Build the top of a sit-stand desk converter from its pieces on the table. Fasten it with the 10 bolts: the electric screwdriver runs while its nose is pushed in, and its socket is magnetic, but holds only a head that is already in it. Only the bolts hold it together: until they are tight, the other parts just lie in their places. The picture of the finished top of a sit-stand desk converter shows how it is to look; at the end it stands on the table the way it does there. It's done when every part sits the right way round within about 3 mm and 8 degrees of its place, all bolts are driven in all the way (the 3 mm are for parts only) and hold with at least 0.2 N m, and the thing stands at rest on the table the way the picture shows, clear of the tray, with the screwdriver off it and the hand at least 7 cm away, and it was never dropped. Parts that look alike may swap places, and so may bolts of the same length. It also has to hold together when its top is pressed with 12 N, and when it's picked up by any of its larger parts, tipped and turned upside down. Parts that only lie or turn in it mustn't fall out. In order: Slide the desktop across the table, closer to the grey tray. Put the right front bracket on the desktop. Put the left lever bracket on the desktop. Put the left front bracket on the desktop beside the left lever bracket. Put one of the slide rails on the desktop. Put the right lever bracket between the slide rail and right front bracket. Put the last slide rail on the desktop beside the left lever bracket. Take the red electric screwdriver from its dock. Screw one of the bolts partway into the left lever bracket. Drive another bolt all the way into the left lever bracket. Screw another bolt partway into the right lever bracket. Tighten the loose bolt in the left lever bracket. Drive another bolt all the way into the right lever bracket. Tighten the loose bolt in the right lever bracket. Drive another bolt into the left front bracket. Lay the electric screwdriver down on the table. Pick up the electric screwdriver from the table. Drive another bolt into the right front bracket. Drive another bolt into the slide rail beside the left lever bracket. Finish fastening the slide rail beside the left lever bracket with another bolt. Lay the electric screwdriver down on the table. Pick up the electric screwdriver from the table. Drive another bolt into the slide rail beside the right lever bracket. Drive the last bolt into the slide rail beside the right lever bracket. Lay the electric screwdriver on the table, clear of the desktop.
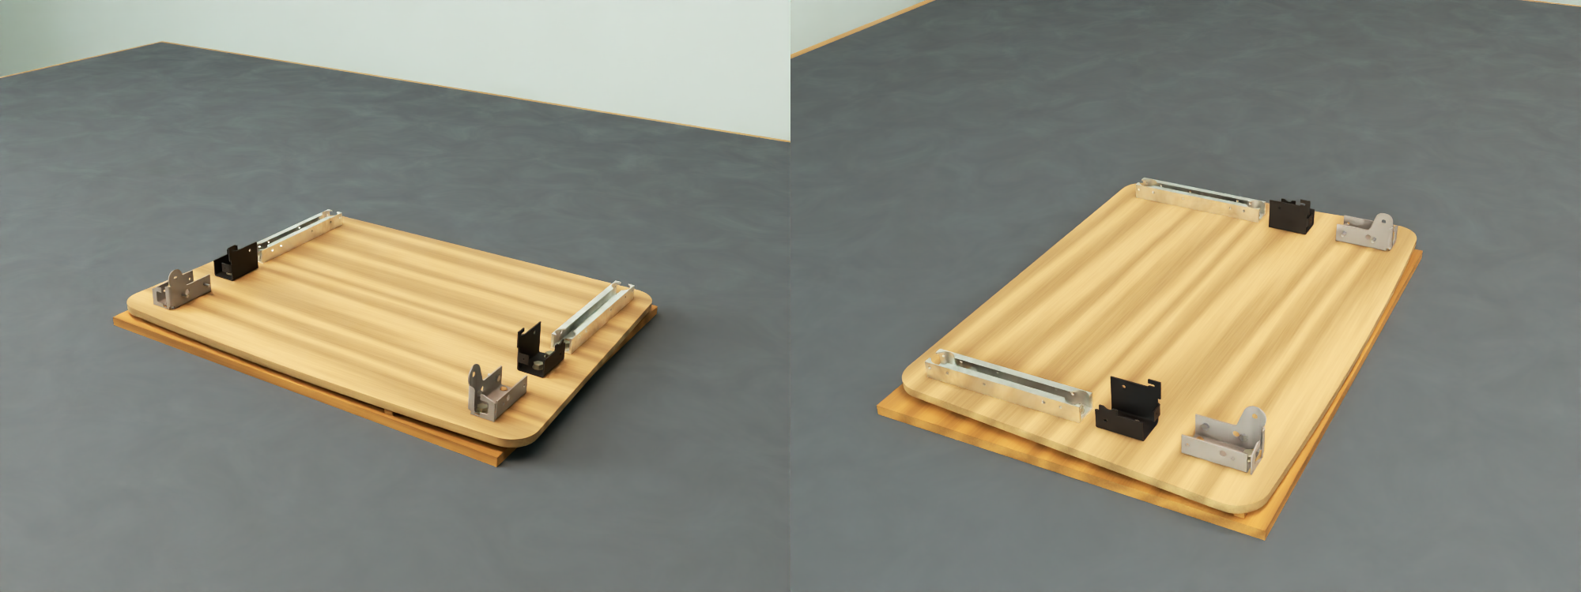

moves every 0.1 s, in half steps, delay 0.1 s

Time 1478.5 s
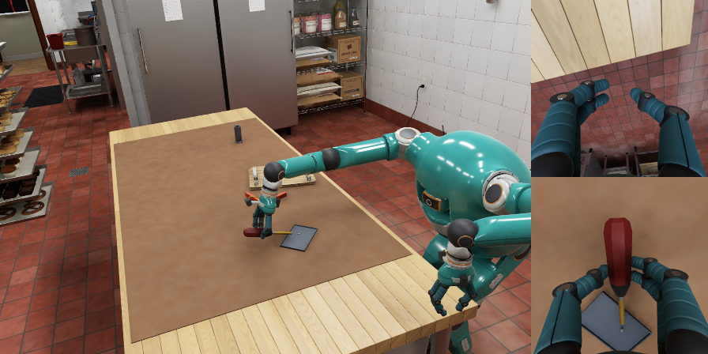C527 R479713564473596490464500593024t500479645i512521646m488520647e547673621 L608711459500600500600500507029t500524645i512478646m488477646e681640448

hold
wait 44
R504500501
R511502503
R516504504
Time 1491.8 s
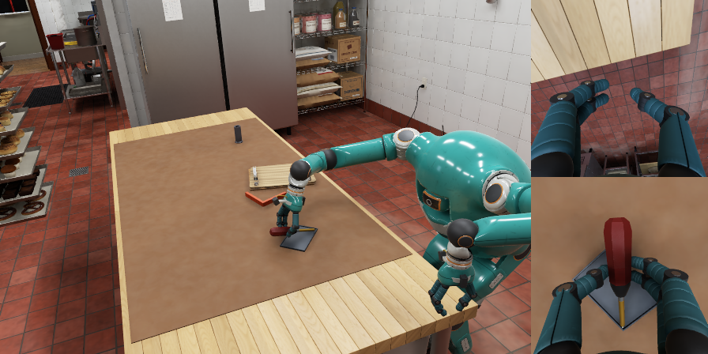C527 R503716567474595486451500587024t500479645i512521646m488520647e548682641 L608711459500600500600500507029t500524645i512478646m488477646e681640448

R506498489499486501500
R504498493499490501500
R501498496500494500500
hold
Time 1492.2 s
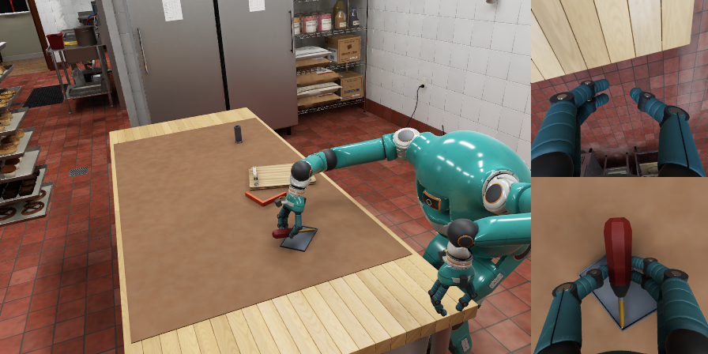C527 R504716565475595483444500583024t500479645i512521646m488520647e548682640 L608711459500600500600500507029t500524645i512478646m488477646e681640448

hold
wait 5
R501500501
R503500503
hold
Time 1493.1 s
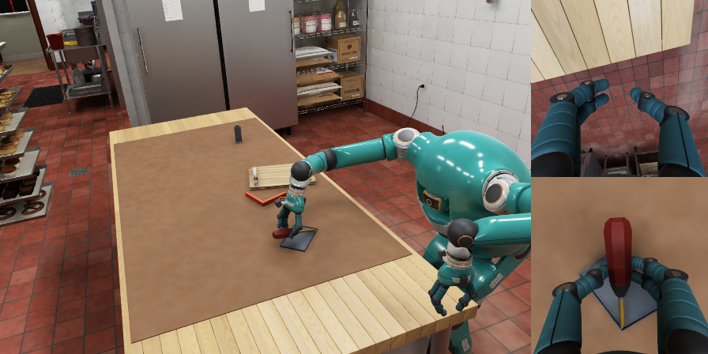C527 R504716565475595483444500583024t500479645i512521646m488520647e548682640 L608711459500600500600500507029t500524645i512478646m488477646e681640448

R503498503
hold
R501498501
R504498501
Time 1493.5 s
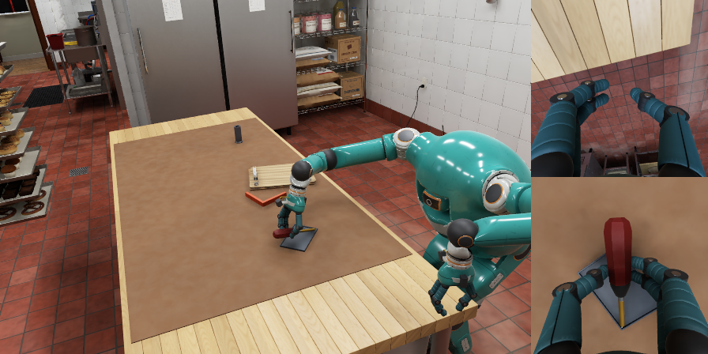C527 R504716565475595483444500583024t500479645i512521646m488520647e548682641 L608711459500600500600500507029t500524645i512478646m488477646e681640448

hold
R503498503
hold
hold
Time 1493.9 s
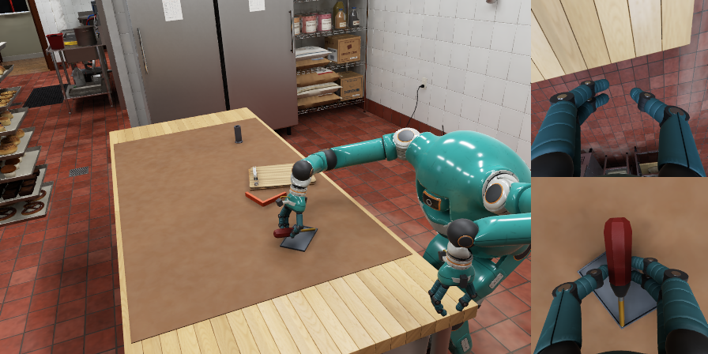C527 R505716566475595483444500583024t500479645i512521646m488520647e548682641 L608711459500600500600500507029t500524645i512478646m488477646e681640448

R504500501
hold
R500498500
hold
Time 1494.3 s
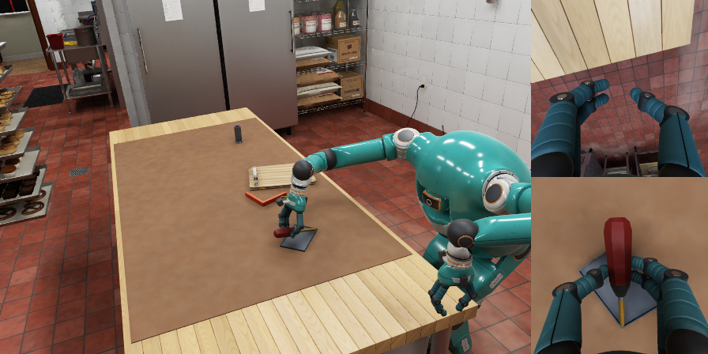C527 R505716566475595483444500583024t500479645i512521646m488520647e548682641 L608711459500600500600500507029t500524645i512478646m488477646e681640448

hold
hold
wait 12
R506500494500492500500
R513500487500484500500
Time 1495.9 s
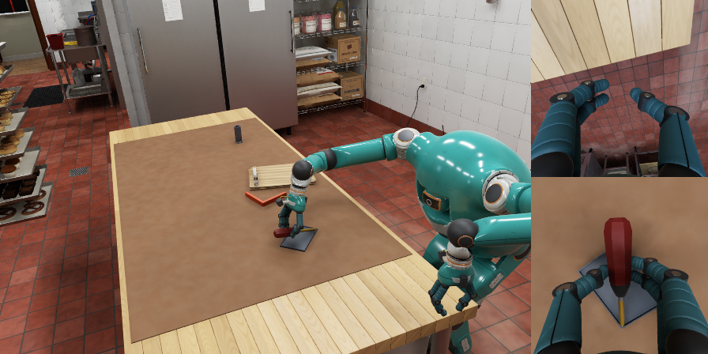C527 R505716565475595483442500581024t500479645i512521646m488520647e548682641 L608711459500600500600500507029t500524645i512478646m488477646e681640448

R518500482500478500500
R520500480500476500500
R514500486500482500500
R503498492
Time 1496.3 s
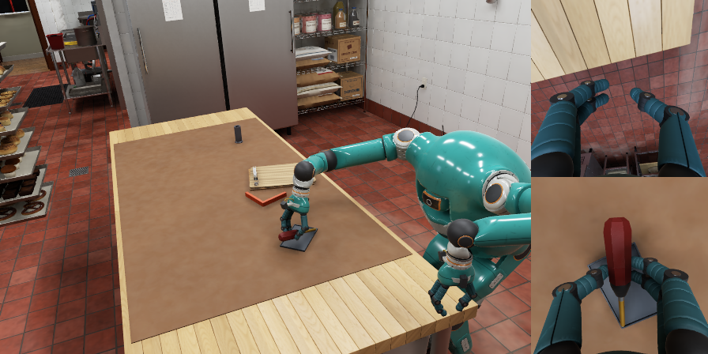C527 R509716561478595479430500571024t500479645i512521646m488520647e548683640 L608711459500600500600500507029t500524645i512478646m488477646e681640448

R493498493494496494500
R487498493484494487500
R486500494480492483500
R486500494479492482500
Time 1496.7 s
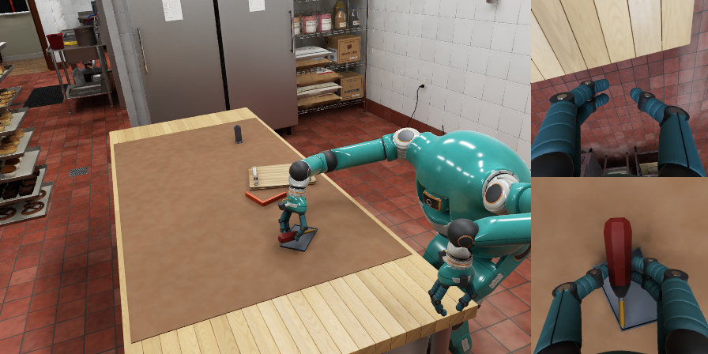C527 R507716560487595470427512568024t500479645i512521646m488520647e548684640 L608711459500600500600500507029t500524645i512478646m488477646e681640448

R490498493483494486500
hold
hold
hold
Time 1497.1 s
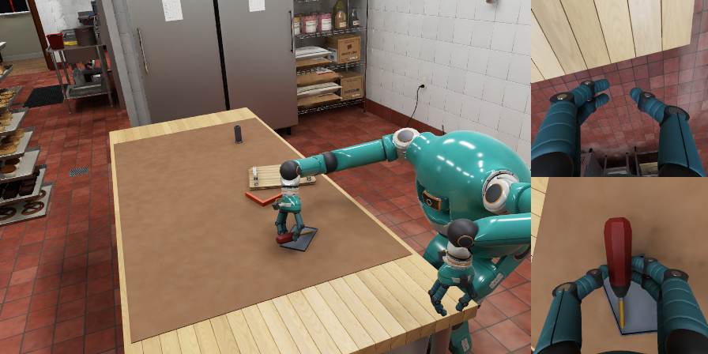C527 R506716558494593463427521565024t500479645i512521646m488520647e548685640 L608711459500600500600500507029t500524645i512478646m488477646e681640448

hold
hold
hold
hold
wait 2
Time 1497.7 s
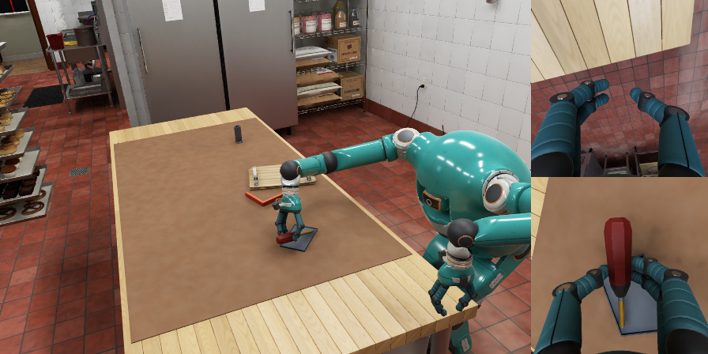C527 R506716559494593463427521565024t500479645i512521646m488520647e548685640 L608711459500600500600500507029t500524645i512478646m488477646e681640448

hold
hold
hold
hold
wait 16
